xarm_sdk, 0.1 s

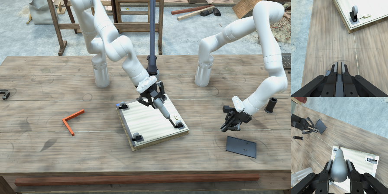R 536 4 1049, 3 49 -87, 46 -78 -42, 34. L 544 344 878, 1 -48 -88, -100 3 -2, 8. Camera 1311 -56 1812, -73 1 -69, 1 100 0
right.set_servo_cartesian([536.2, 3.7, 1049.2, -154.3, -14.1, 23.5])
right.set_gripper_position(342)
left.set_servo_cartesian([544.2, 344.0, 877.6, -178.5, -28.9, -92.5])
left.set_gripper_position(79)

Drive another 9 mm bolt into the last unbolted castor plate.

right.set_servo_cartesian([549.7, -23.9, 1056.8, -162.8, -12.6, 30.0])
right.set_gripper_position(244)
left.set_servo_cartesian([561.7, 381.0, 868.5, -178.9, -18.9, -93.8])
left.set_gripper_position(90)
